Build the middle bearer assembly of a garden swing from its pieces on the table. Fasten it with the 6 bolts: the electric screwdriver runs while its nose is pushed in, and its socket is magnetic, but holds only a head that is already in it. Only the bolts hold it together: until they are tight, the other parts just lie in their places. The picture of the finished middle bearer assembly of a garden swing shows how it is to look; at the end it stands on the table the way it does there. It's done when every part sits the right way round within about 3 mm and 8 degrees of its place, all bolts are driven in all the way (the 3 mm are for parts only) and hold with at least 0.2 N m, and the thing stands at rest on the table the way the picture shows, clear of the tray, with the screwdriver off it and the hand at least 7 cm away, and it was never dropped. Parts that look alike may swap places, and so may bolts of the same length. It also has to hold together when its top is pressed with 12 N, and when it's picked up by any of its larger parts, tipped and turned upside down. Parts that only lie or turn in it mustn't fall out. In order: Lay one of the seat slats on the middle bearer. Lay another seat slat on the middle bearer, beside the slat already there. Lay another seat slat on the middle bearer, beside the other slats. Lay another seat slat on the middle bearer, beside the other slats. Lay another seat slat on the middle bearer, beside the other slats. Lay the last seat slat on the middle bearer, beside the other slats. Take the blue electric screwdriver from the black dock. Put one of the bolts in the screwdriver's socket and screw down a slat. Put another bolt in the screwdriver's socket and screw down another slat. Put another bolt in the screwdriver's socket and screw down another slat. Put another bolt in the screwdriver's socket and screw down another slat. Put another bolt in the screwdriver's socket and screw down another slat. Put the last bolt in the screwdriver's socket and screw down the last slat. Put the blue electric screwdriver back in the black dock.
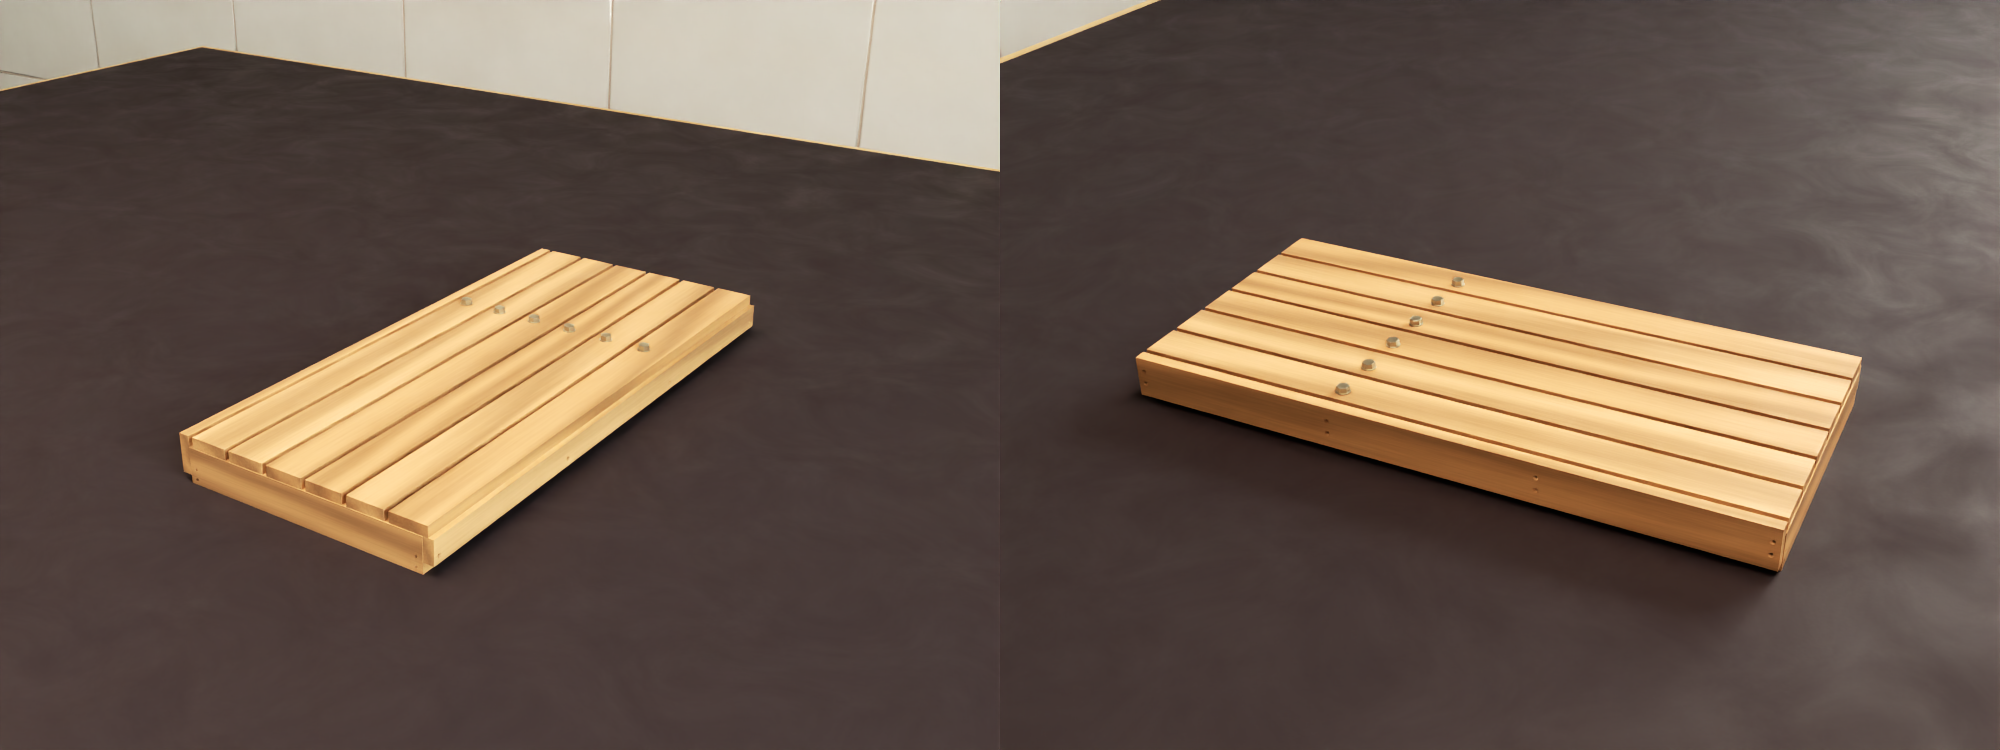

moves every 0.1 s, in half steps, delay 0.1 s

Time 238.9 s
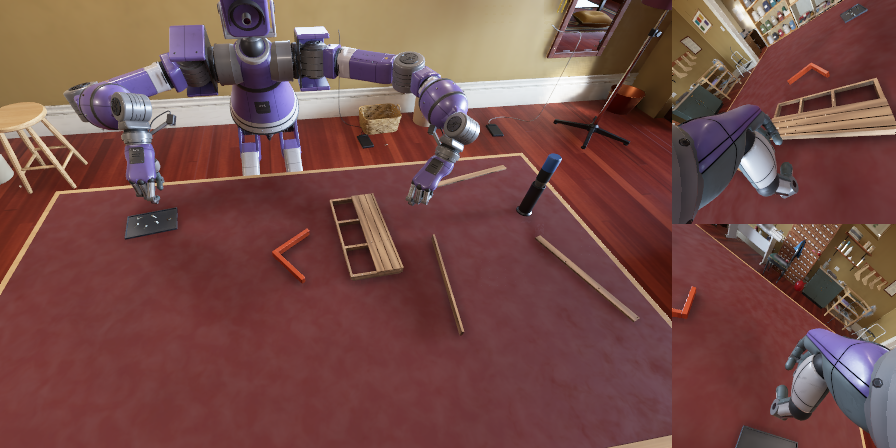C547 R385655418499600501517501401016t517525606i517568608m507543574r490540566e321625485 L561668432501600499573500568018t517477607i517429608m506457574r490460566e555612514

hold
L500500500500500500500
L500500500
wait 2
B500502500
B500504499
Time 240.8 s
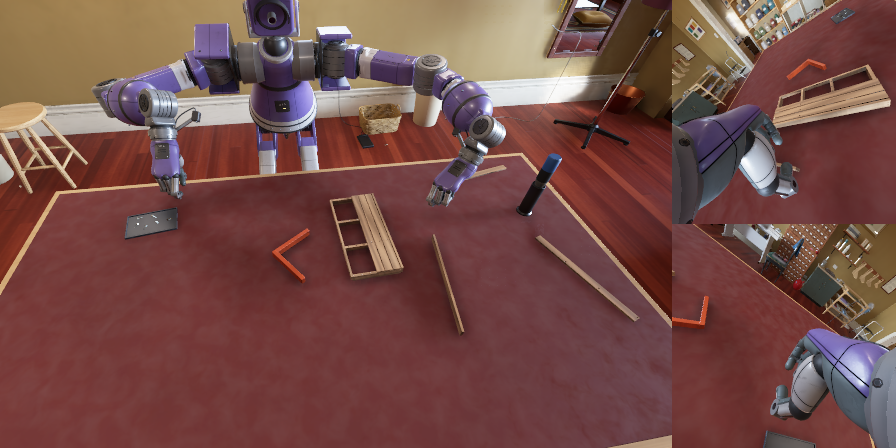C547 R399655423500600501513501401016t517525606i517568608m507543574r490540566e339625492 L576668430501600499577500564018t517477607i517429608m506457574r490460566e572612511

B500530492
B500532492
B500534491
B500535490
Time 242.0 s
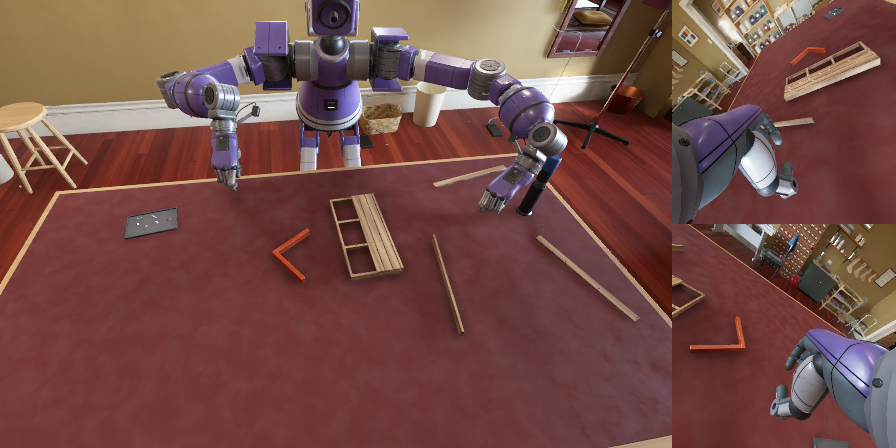C547 R434655432500600501505501400016t517525606i517568608m507543574r490540566e380625507 L611668424501600499582500557018t517477607i517429608m506457574r490460566e614612505

B500539490
B500539490
B500539490
B500539489
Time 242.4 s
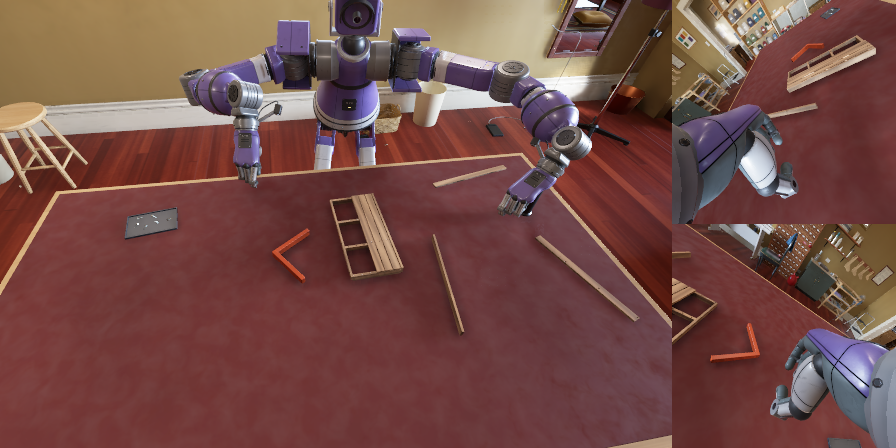C547 R447655435500600501501501400016t517525606i517568608m507543574r490540566e395625511 L624668421501600499584500555018t517477607i517429608m506457574r490460566e630612502

B500538489
B500537490
B501536491
B501535491
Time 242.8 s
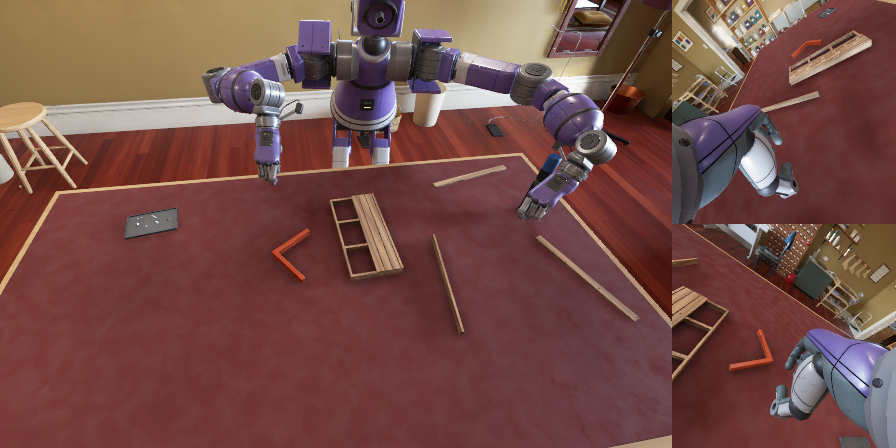C547 R460655437500600501498501400016t517525606i517568608m507543574r490540566e411625516 L636668417501600499586500552018t517477607i517429608m506457574r490460566e645612499

B500534490
B500533491
B500532492
B500530492
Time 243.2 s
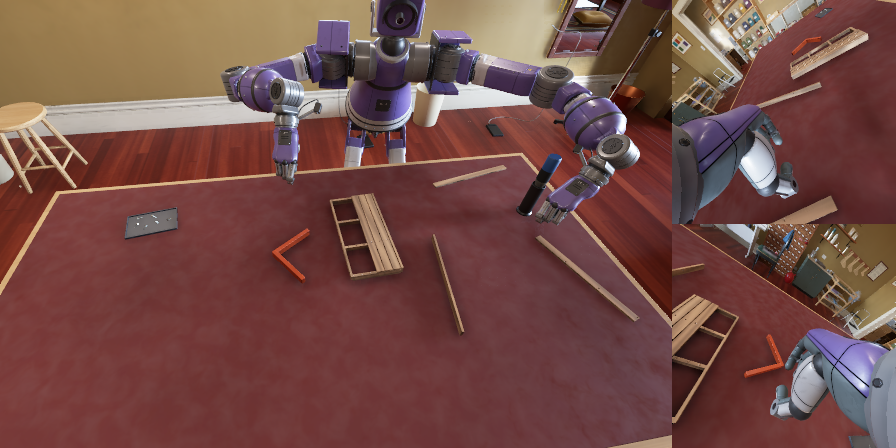C547 R472655439500600501495501400016t517525606i517568608m507543574r490540566e425625518 L647668414501600499587500549018t517477607i517429608m506457574r490460566e658612495

B500528492
B500527493
B500525493
B500523493
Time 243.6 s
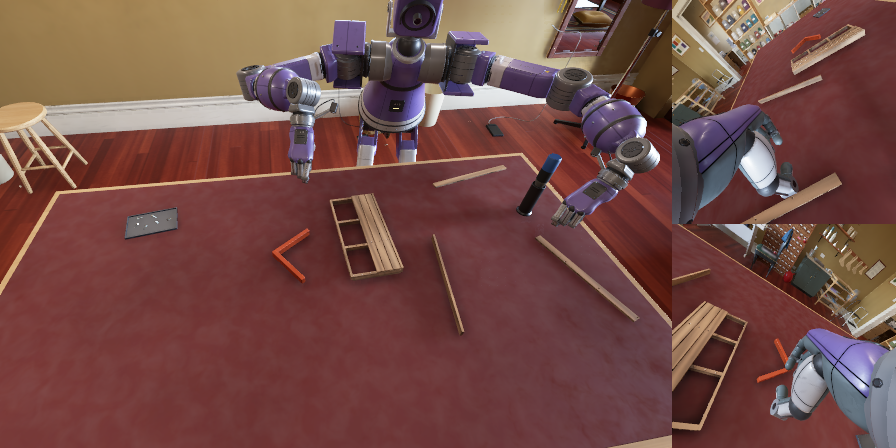C547 R482655440500600501493501400016t517525606i517568608m507543574r490540566e436625521 L656668411501600499588500547018t517477607i517429608m506457574r490460566e669612492

B500521494
B500519495
B500517496
B500515496
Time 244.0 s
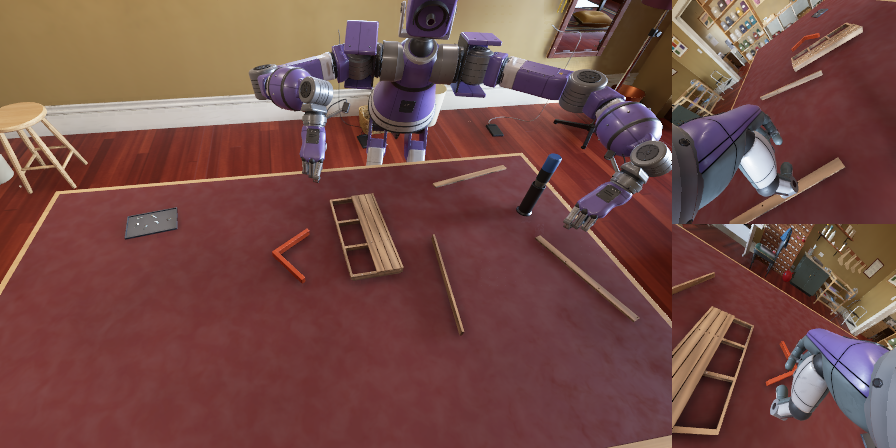C547 R489655441500600501491501400016t517525606i517568608m507543574r490540566e445625522 L663668408501600499589500546018t517477607i517429608m506457574r490460566e677612489

B500512497
B500510497
B500508498
B500506498
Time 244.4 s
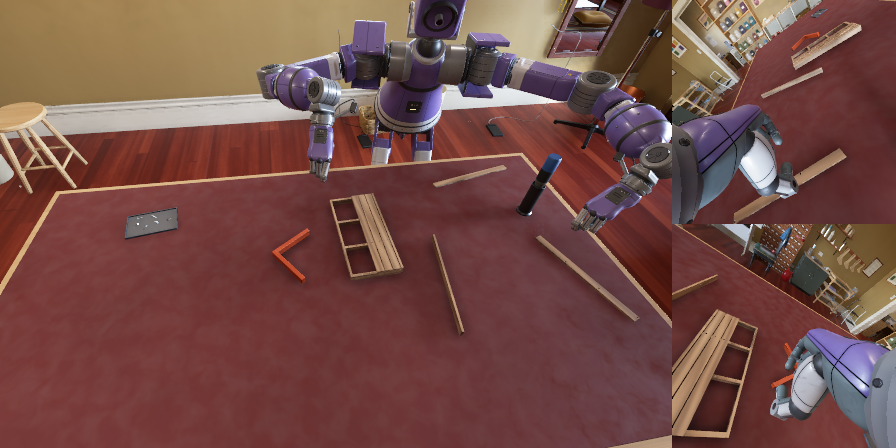C547 R493655441500600501490501401016t517525606i517568608m507543574r490540566e450625523 L667668407501600499589500545018t517477607i517429608m506457574r490460566e682612487

hold
hold
hold
hold
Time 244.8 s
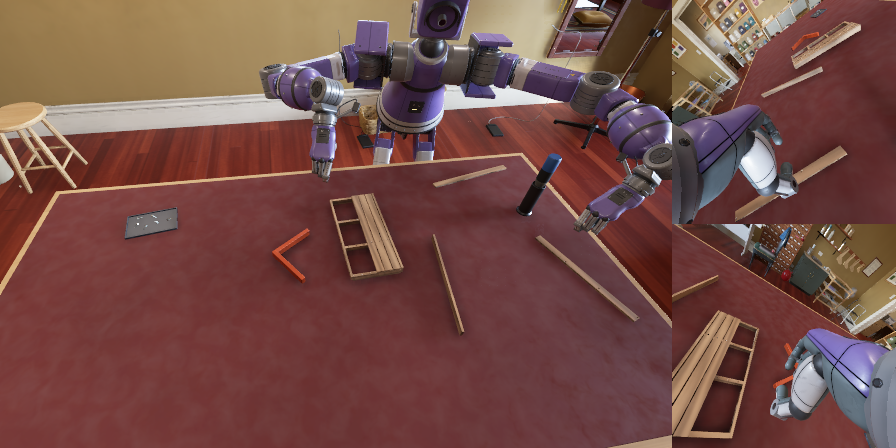C547 R494655441500600501490501401016t517525606i517568608m507543574r490540566e452625523 L668668406501600499590500544018t517477607i517429608m506457574r490460566e683612487

hold
hold
hold
hold
hold
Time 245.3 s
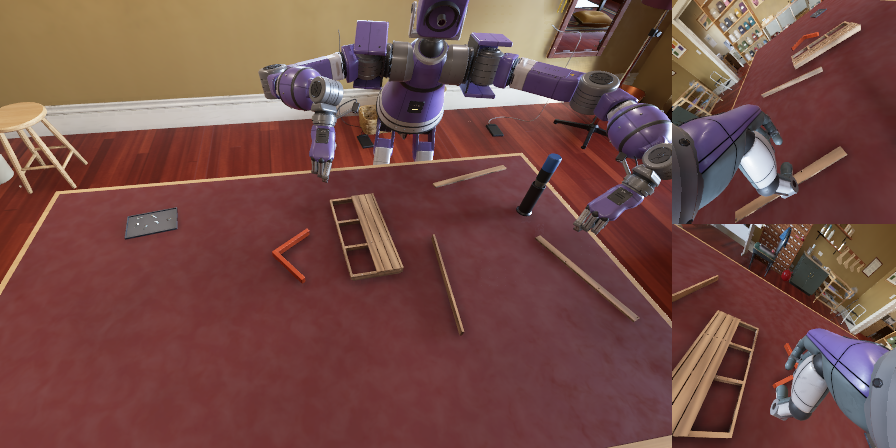C547 R494655441500600501490501401016t517525606i517568608m507543574r490540566e452625523 L668668406501600499590500544018t517477607i517429608m506457574r490460566e683612487

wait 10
L500504500
L498516498
L496534498
L494556500
L492574503
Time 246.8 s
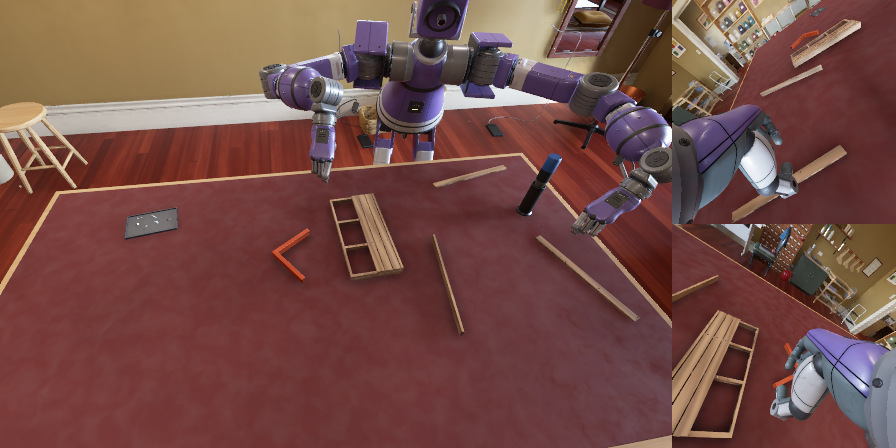C547 R494655441500600501490501401016t517525606i517568608m507543574r490540566e452625523 L667672406501600499590500544018t517477607i517429608m506457574r490460566e683614486

L490578503500502498500
L492570503
L494556500e491520491
L498544500
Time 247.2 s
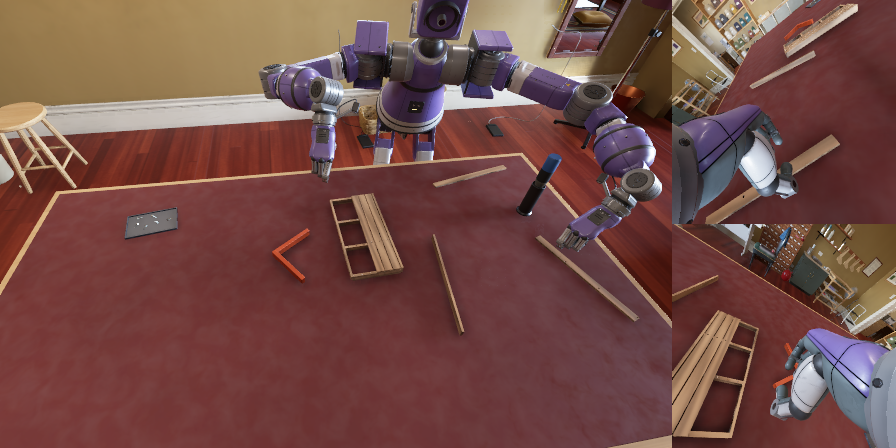C547 R494655441500600501490501401016t517525606i517568608m507543574r490540566e452625523 L665688407501600500590499544019t517477607i517429608m506457574r490460566e682621485

L500534500
L500532500
L502528500
L502520500
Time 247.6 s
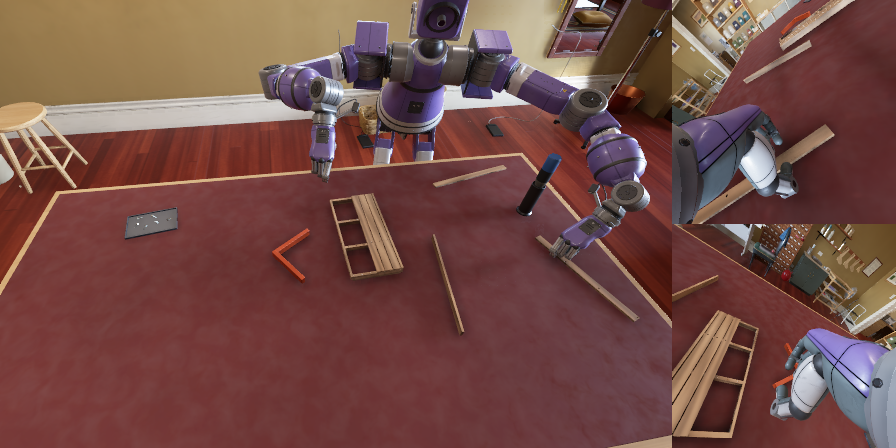C547 R494654441500600501490501401016t517525606i517568608m507543574r490540566e452625523 L665696407501600499590499544018t517477607i517429608m506457574r490460566e680625483

hold
hold
hold
hold
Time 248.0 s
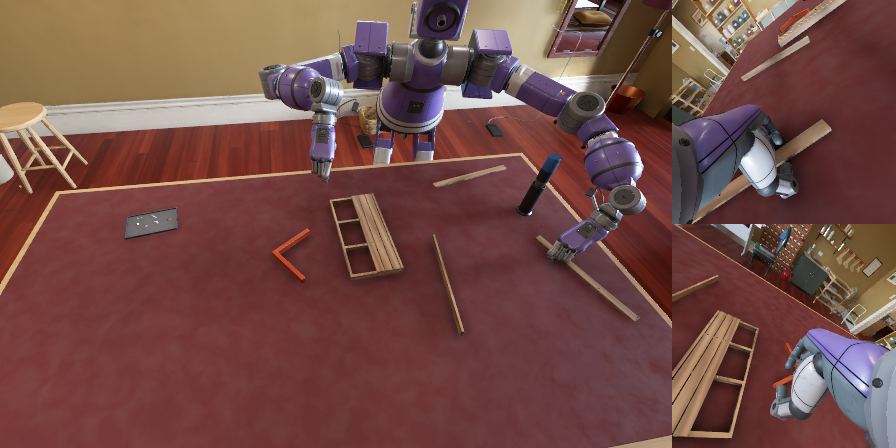C547 R494655441500600501490501401016t517525606i517568608m507543574r490540566e452625523 L665699407501600499590499544018t517477607i517429608m506457574r490460566e679626483

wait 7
L500502500
L500504500
L500504500
L500506500
hold
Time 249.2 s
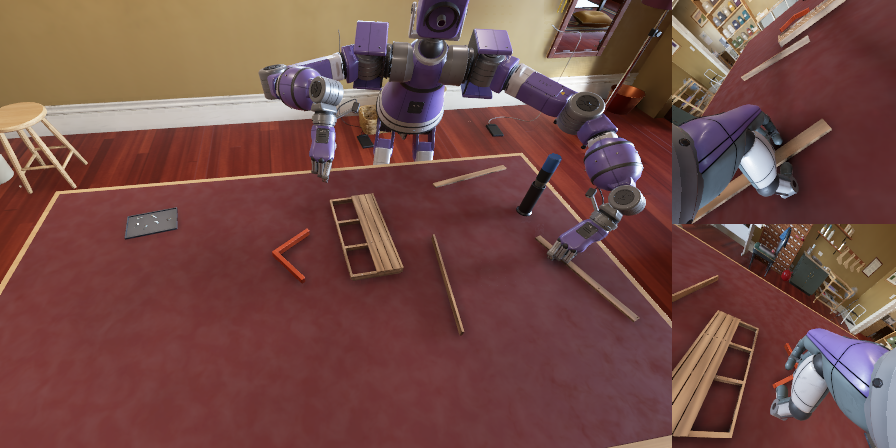C547 R494655441500600501490501401016t517525606i517568608m507543574r490540566e452625523 L665699407501600499590499544018t517477607i517430608m506457574r490460566e679626483

hold
Lt500495500i500504501
L502506502t500490500i501510501
Lt500497499i500503499
L502506502t501494497i501505497m500500497r500500497
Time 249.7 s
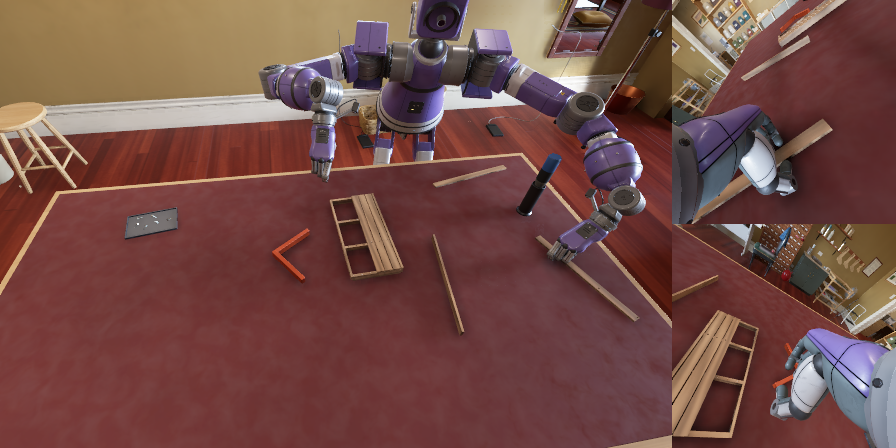C547 R494655441500600501490501401016t517525606i517568608m507543574r490540566e452625523 L665699407501600499590500544012t517472607i517434607m506457574r490460566e679626482

Lt501491496i501508496
Lm500500497r500500497
L500504500m500500497r500500497
Lt501491497i502509497m500500497
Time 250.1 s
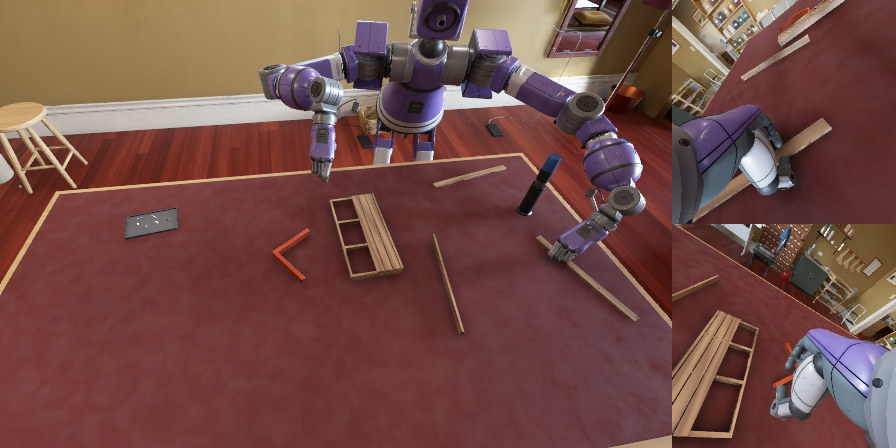C547 R494655441500600501490501401016t517525606i517568608m507543574r490540566e452625523 L665700407501600499590499544007t517468605i518437606m506457571r490460563e679627482

Lm500500497r500500497
Lt501491496m500500497r500499497
L500506502m500500497
Lm500500497r500499498
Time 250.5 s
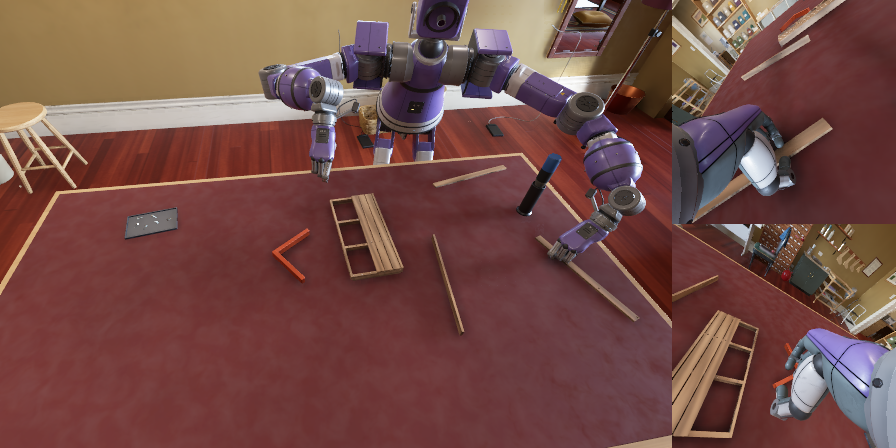C547 R494655441500600501490501401016t517525606i517568608m507543574r490540566e452625523 L666699407501600499590499544006t518468606i519437606m506457567r490459559e679627482

Lr500499498
Lm500499498
Lr500499499
L500504502m500499499
L500494502i501509496m500499499
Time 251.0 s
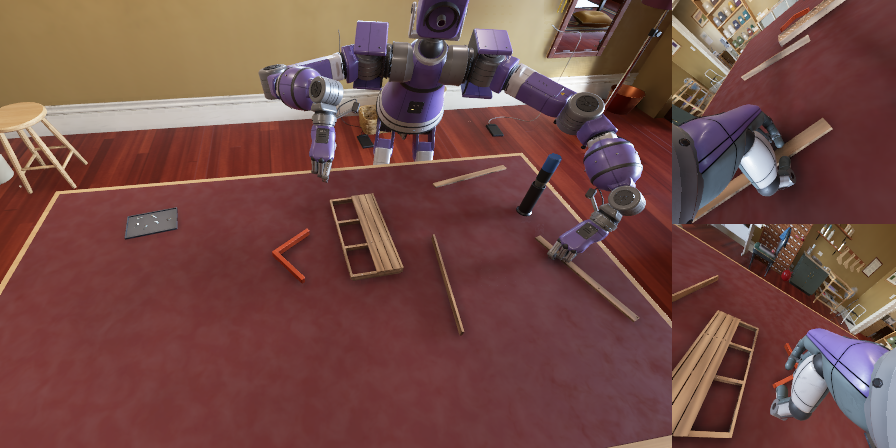C547 R494655441500600501490501401016t517525606i517568608m507543574r490540566e452625523 L666699407501600499590499544007t518468606i519437606m506456563r490458556e679627482

L498482504
L495466512494498498500t500489496i501510496
L490458523490498497500
L488458527488498495500
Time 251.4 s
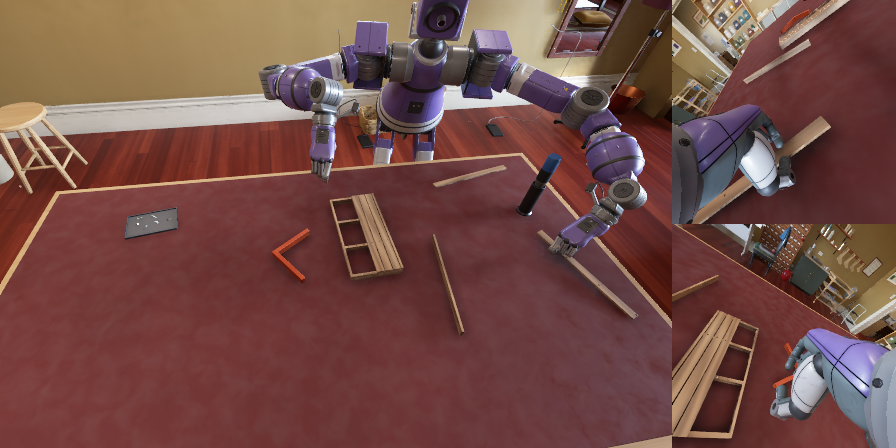C547 R494655441500600501490501401016t517525606i517568608m507543574r490540566e452625523 L665695408502600496590499545007t518468606i518437607m506455562r490457556e682624486

L486462525486498495500
L489472519490498497500
L493484513494498498500
L496492506
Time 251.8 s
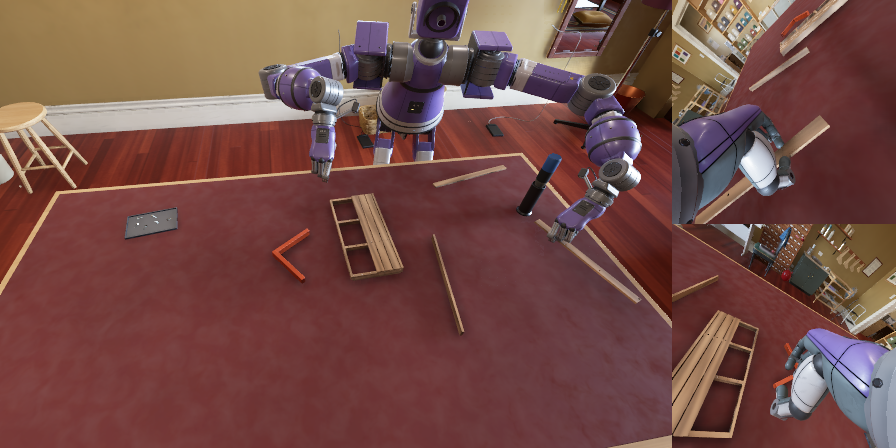C547 R494655441500600501490501401016t517525606i517568608m507543574r490540566e452625523 L662687413506599488589500546007t517468607i518437607m506455562r490457556e690619496

hold
hold
hold
hold
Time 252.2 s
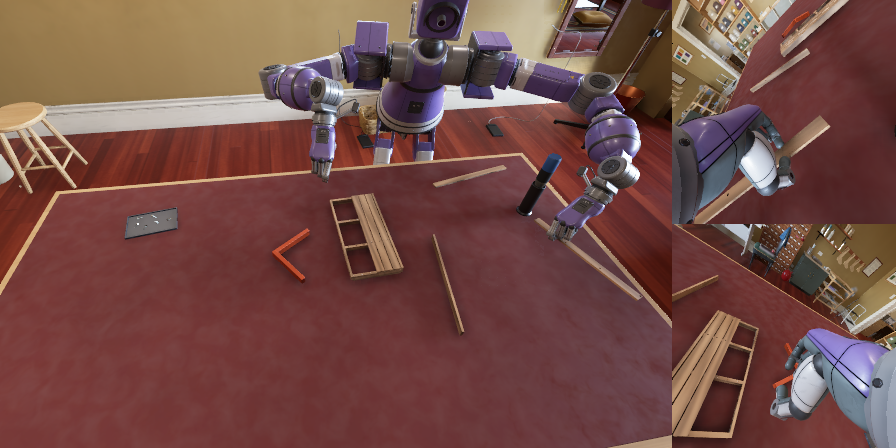C547 R494655441500600501490501401016t517525606i517568608m507543574r490540566e452625523 L662687413506599487589501546007t517468607i518437607m506455562r490457556e691619498

hold
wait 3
Ri500500501
Rt501498505i500505507m499500506
Rt501487514i501517515m499503523
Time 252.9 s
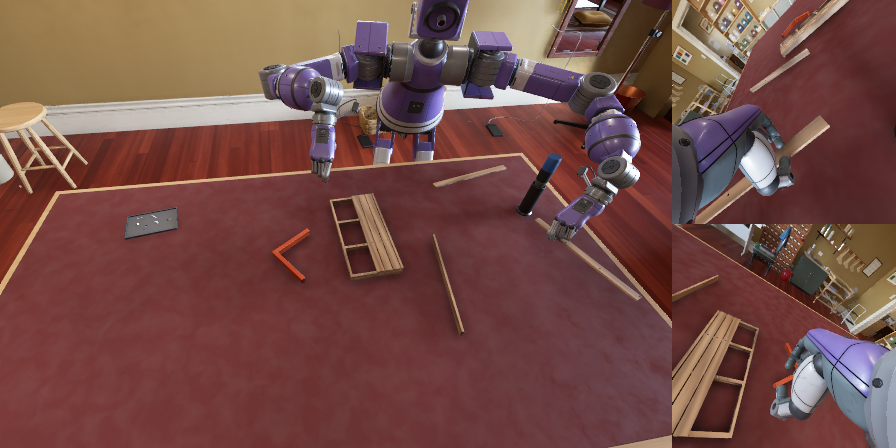C547 R494655441500600501490501401016t517525607i517569609m507543574r490540566e452625523 L662687413506599487589501546007t517468607i518437607m506455562r490457556e691619498

Rt502474517i504529515m498532545
Rt499470511i505528508m500558543
Rt499476503i505515502m500550524
Rt497488498i503507499m502530503
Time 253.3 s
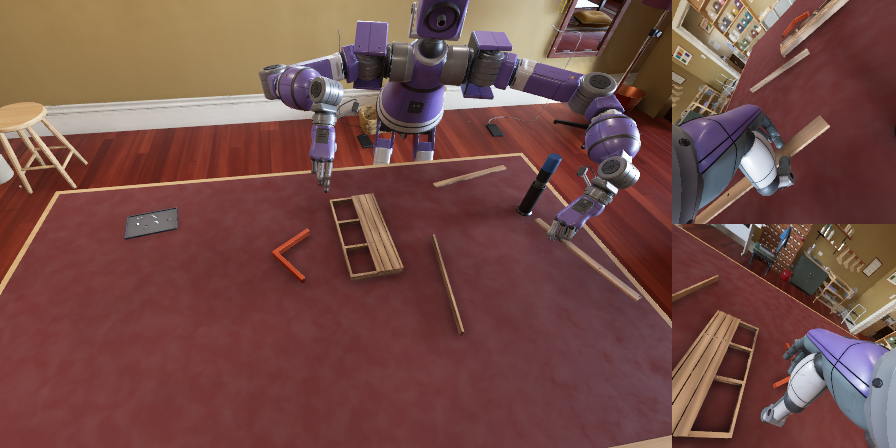C547 R494655441500600501490501401083t518496625i521602625m505585625r490540566e452625523 L662687413506599487589501546007t517468607i518437607m506455562r490457556e691619498

Ri502503499m501513499
Rm501508500
Rt499499500
hold
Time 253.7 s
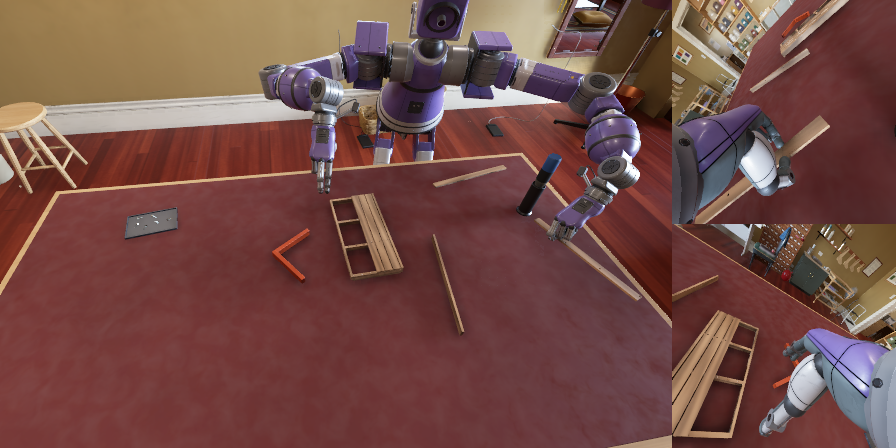C547 R494655441500600501490501401096t515488623i523604625m506606625r490540566e452625523 L662687413506599487589501546007t517468607i518437607m506455562r490457556e691619498

hold
R502498500500502498500t500509502i500496501m500496500 L498496498
R512494499501508490500t500512502i500491501m500490500 L494482498500498502500
R522488498503514480500t500511501i500490500m500488500 L488464499500494506500
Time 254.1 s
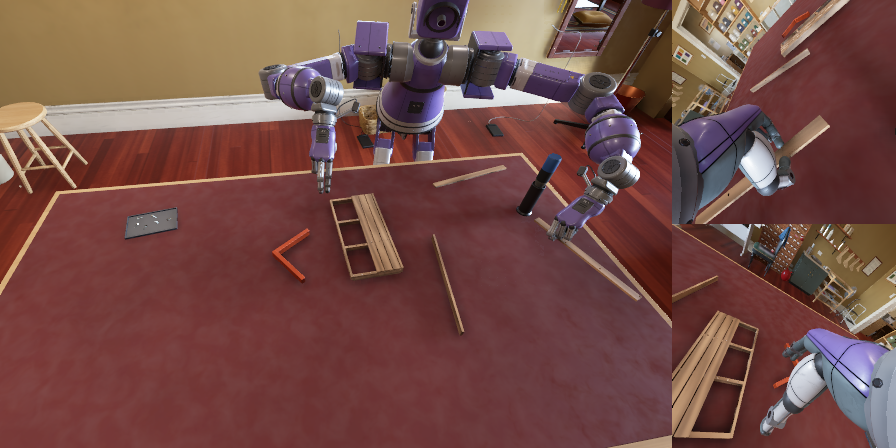C547 R495654441501600501488501401094t515493624i523599626m506604625r490540566e452625523 L662686413506599487589501546007t517468607i518437607m506455562r490457556e691619498

R526486496502518474500t500510500m500488500 L480440499501490510500i502511495
R530486496504520472500t500509500m500488500 L474420502501486512500e509476517
R532486494506520471500t500510500i501495499m500488500 L474412504501484514500
R532484494506520471500t500510500i500490500m500488500 L474416504503482518500
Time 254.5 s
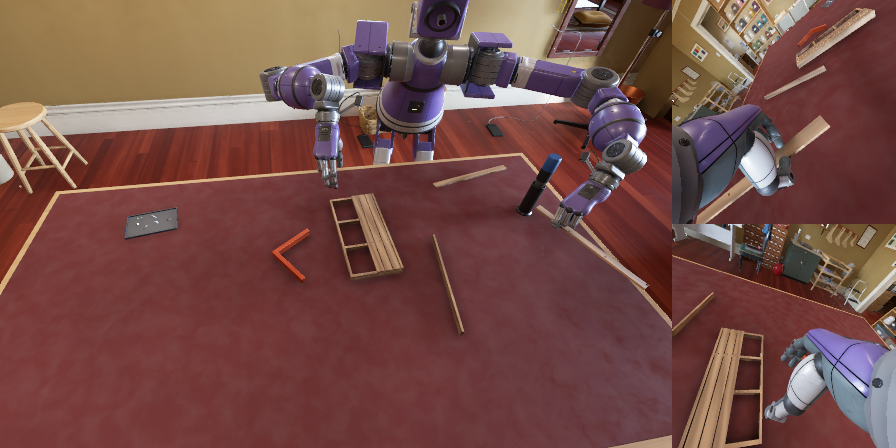C547 R502651440521598502475507403069t515506625i523591626m506588625r490540566e453625521 L657671413499599488584507554007t517468607i518437608m506455562r490457556e692615501

R532484494506520471500t500509500i500489500m500488500 L468432504506478522500
R530484494508520471500t500509500i500489500m500488500 L462444503506474524500
R528486494510518471500t500509500i500489500m500495500 L460464501506474524500
R530484494510518471500t500509500i500489500m500495500 L458476501508474523500
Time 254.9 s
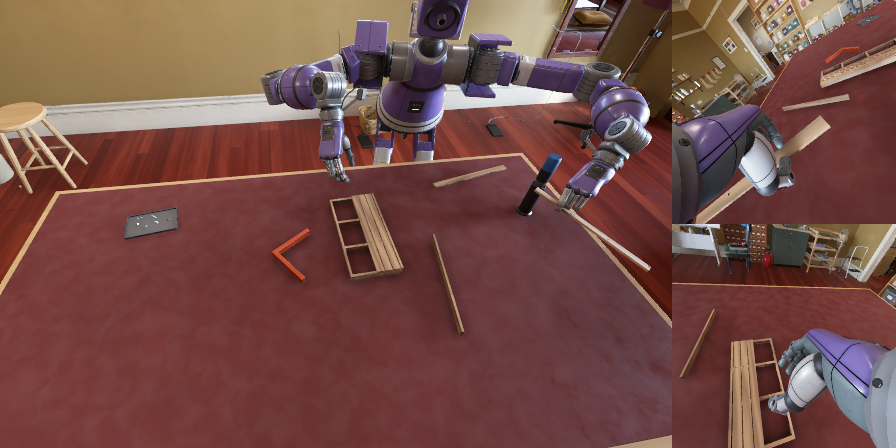C547 R510647439543590502464520409042t515518625i524577626m506572625r490540566e454626517 L649657414485598490571518568007t517468607i518437608m506455562r490457556e694613504

R532486494510518471500t500502499i500498499m500496499 L460490501508474523500
R532488496512516471500t501509498i500495499m500492499r500500498 L458498499510474525500
R534488495514516471500t501515496i499492498m500491497r500500497 L458504501512474525500
R536488495514516471500t501517495i499490498m500492497r500500497 L458504503512474523500
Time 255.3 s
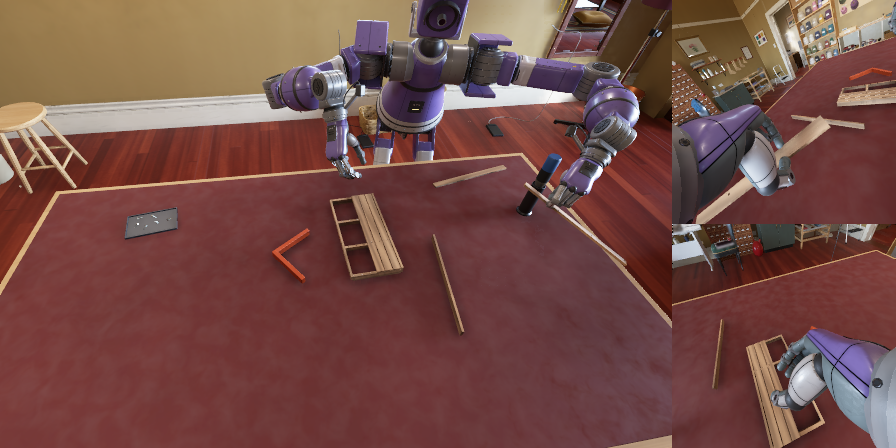C547 R517644438562578503458536416026t515527624i524569625m506566625r490540565e456628514 L639655414469595493552523582007t517468607i518437608m506455562r490457556e695613506

R536488495516514471500t499495501i500501501m500504501r500500499 L460500503512474523500
R534486495516514471500t499489503r500500503 L460490503514474525500
R532488496516514471500 L458480501516476523500e498488494
R532488498518512473500 L456470501516476523500
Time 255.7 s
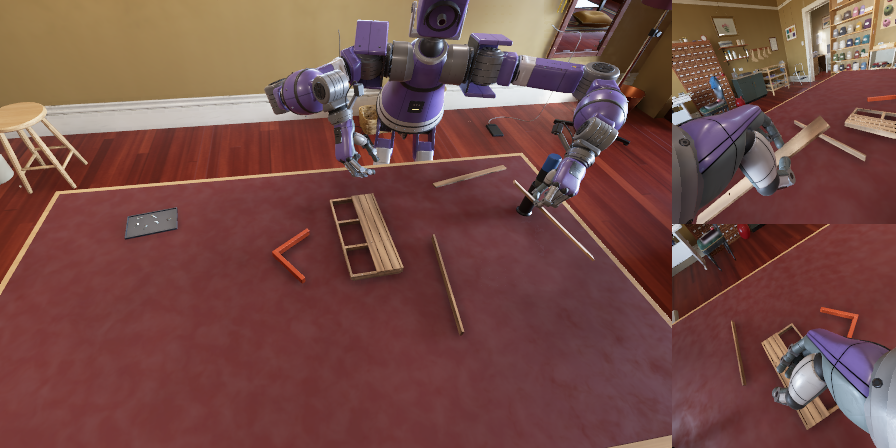C547 R526640437578562503460555427025t515527624i523567625m506567625r490540565e458630510 L629653415453588495530522593007t517468607i518437608m506455562r490457556e695613506

R532488496518510473500 L456466501518476523500
R534488495518510471500 L458464501518478523500
R534488495518510471500 L456462503520478523500
R532488498520508470500 L454466505520478523500e491482487
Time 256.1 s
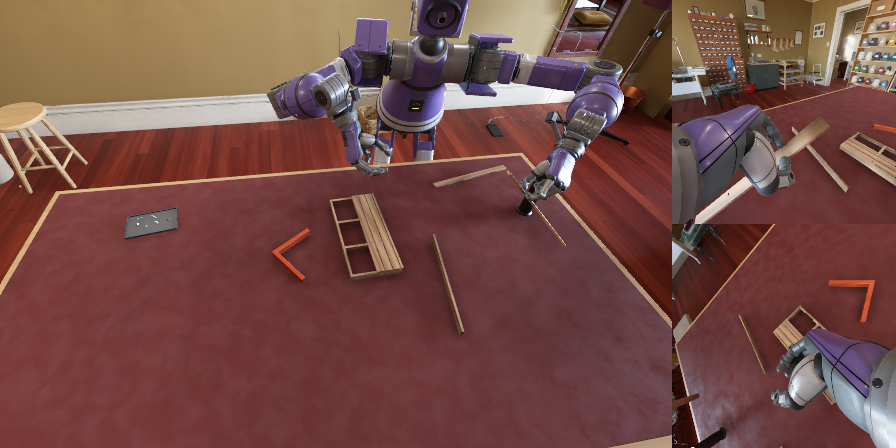C547 R534637436590543504468572439028t515525624i523568626m506568625r490540566e461632507 L619646416440580496511512599007t517468607i518437608m506455562r490457556e694611504

R532488496522508470500 L452472506522478522500
R534488493520506470500 L454476505524480522500
R536488493520504470500 L456480505524480522500
R532486496520504472500 L458482505524482522500e487484481
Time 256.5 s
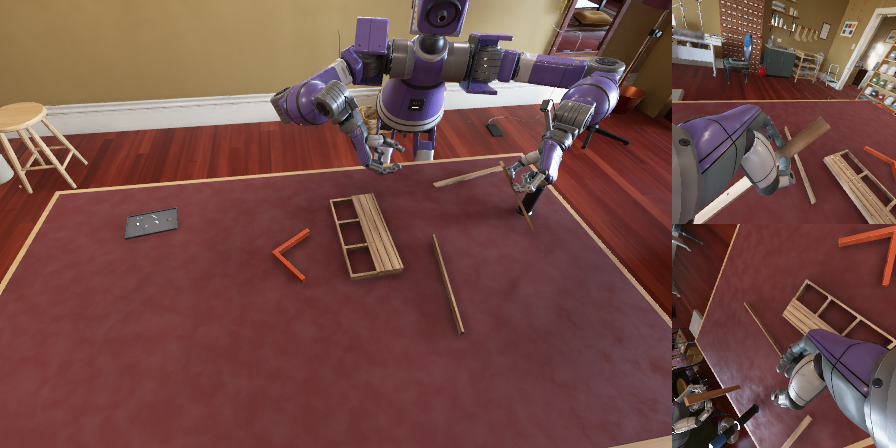C547 R541633435598521504484587453028t515525624i523568626m506568625r490540566e464635504 L608639417427569499494495600007t517468607i518437608m506455562r490457556e692607500

R528490496516502477500 L458488503524484522500
R520492497513502483500 L458492499526484522500
R510494499 L456500497528484522500
R502498500502500498500 L456504499528484522500
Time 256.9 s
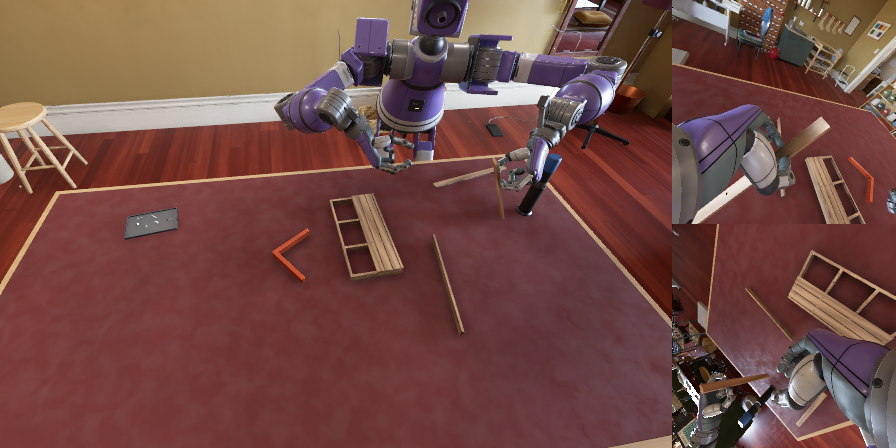C547 R547630434600505503496593464028t515525624i523568626m506568625r490540566e467638501 L599636417417556501483474595007t517468607i518437608m506455562r490457556e689605495

R500500500 L454508501526486522500t502490495e480490473
L454512501526488520500
L456514501528490520500
L456512501530490520500
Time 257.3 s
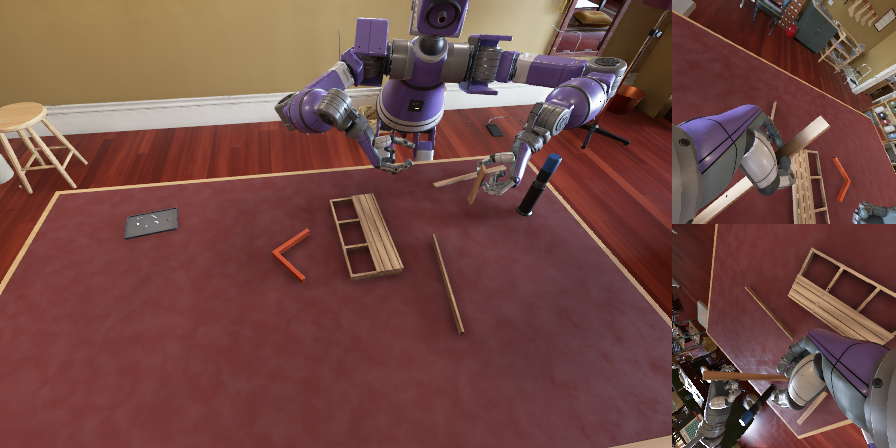C547 R547630434600505504497593464028t515525624i523568626m506568625r490540566e467638501 L588638418409541502480452586007t518468607i518438608m506455562r490457556e684603489

L456500501530490520500
L454490501530492522500
L454482501530494522500e474492476
Re494500496 L454478501530494520500
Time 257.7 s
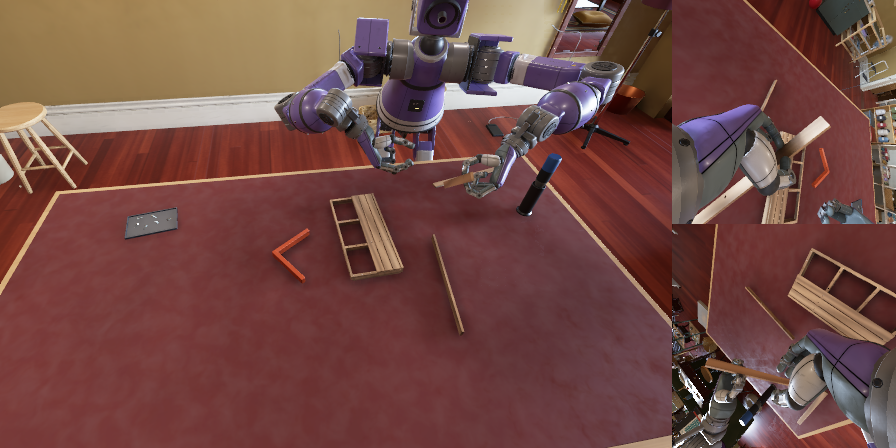C547 R547630434600505504497593464028t515525624i523568626m506568625r490540566e467638501 L578637418403525503484431571007t518468607i518438608m506455562r490457556e679604483

L454474503532496520500
L454472503530498522500
L456480501530498520500
L458480501529498518500
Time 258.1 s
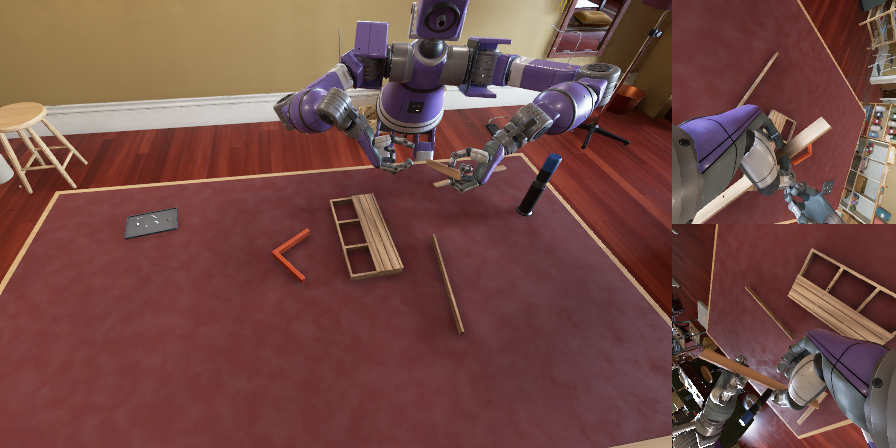C547 R547630434600505504497593464028t515525624i523568626m506568625r490540566e466638501 L567631419401509505495415552007t518468607i518438608m506455562r490457556e673603478

L464482503523500516500
L474486502517500513500
L488492501
L498498500
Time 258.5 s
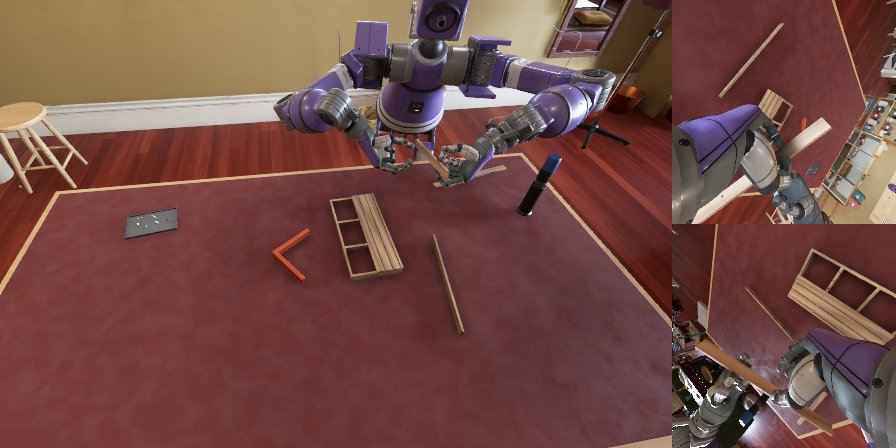C547 R547630434600505504497593464028t515525624i523568626m506568625r490540566e466638501 L560627419400498505504407538007t518468607i518438608m506455562r490457556e669605473

Lt500489494
hold
hold
Li502510494
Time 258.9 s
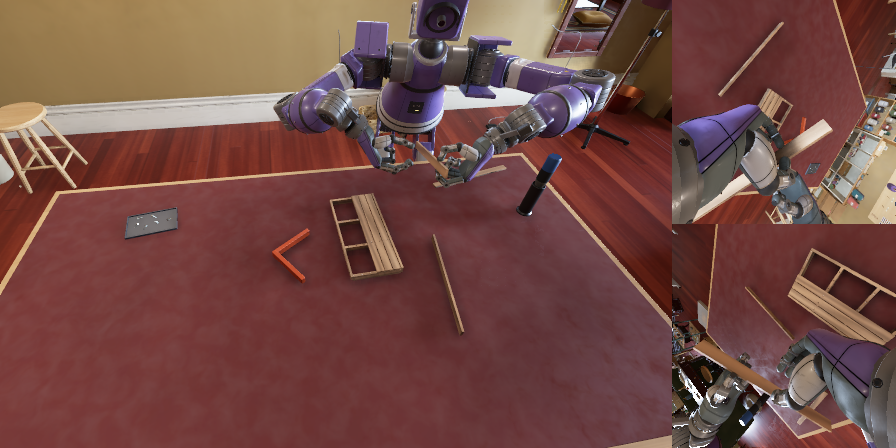C547 R547630434600505504497593464028t515525624i523568626m506568625r490540566e466638501 L560627419400498505504407538007t517468607i518438608m506455562r490457556e668605473

hold
hold
R502500500 Lt502490495
R510504501
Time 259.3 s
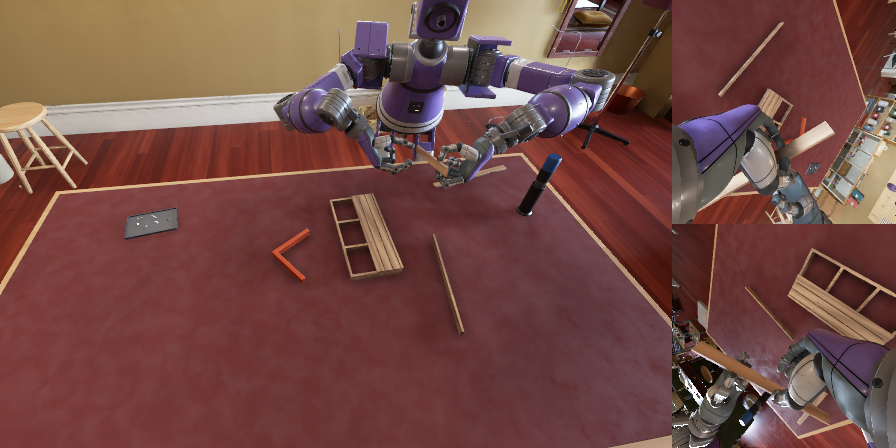C547 R547630434600505504497593464028t515525624i523568626m506568625r490540566e466638500 L560627419400498505504408538007t517468607i519438608m506455562r490457556e668605473

R522510502502502498500
R534512503502502496500 Lt501489495
R540512503502502496500
R536508501502502496500
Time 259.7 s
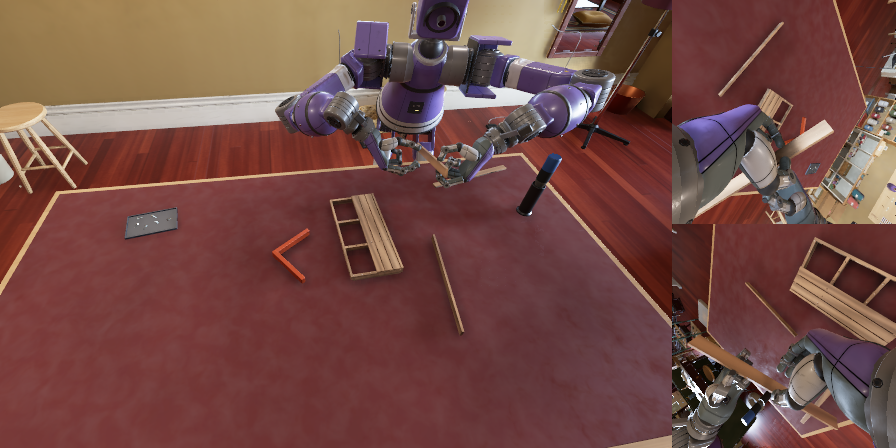C547 R553632435600503503498594465028t515525624i523568626m506568625r490540566e467640500 L560627419400498505504408538007t518469607i519438607m506455562r490457556e668605473

R530502502
R522502500
R518500501
R510500501
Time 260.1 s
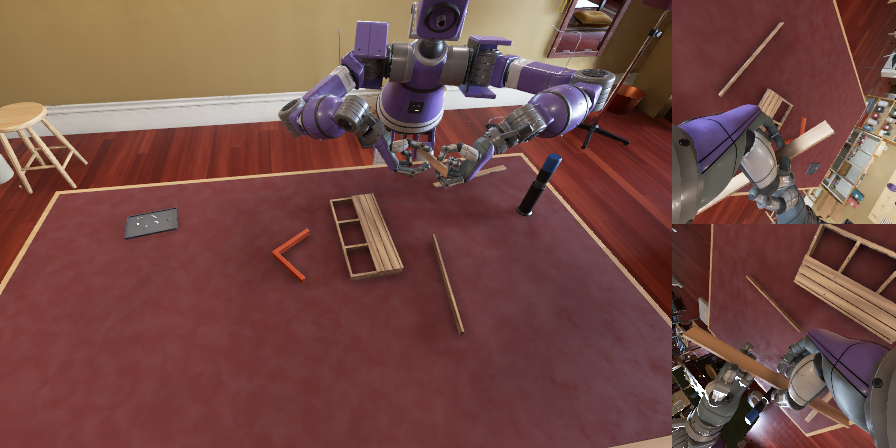C547 R559633435600501502500594465028t515525624i523568626m506568625r490540566e470642497 L560627419400498505504408538007t518468607i519438607m506455562r490457556e668605473

hold
hold
L500500500502500500500
hold
hold
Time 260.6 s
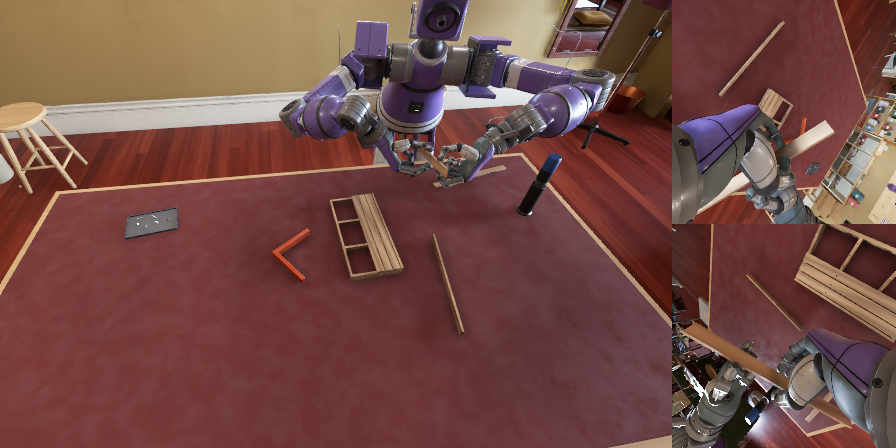C547 R560633435600501502500594465028t515525624i523568626m506568625r490540566e470642497 L560627419400498505504407537007t518468607i519438607m506455562r490457556e668605473

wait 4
R502502500496504498500
R506504500492508497500
R504502500494506496500 Lt502489494
hold
